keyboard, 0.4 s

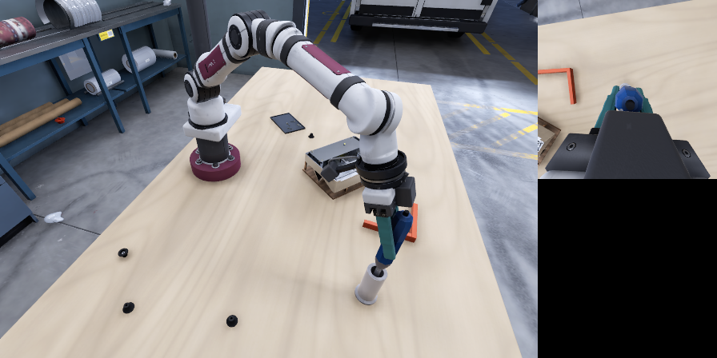R 215 398 277, 31 93 -21, -55 -1 -83, 29. Camera 591, 0 66 75, 100 0 0

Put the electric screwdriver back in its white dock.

> f21 x29
